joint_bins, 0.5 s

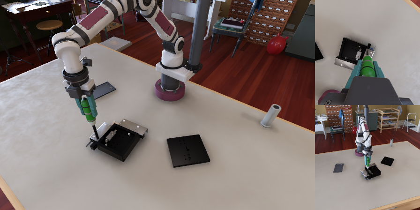R joints 4 37 73 -24 82 -52, 477 -32 197, 0 -1 -100, 43 -90 1, 31. Camera 693 424 652, -59 -43 -68, -60 80 1

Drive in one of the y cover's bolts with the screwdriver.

128 128 128 128 128 128 0
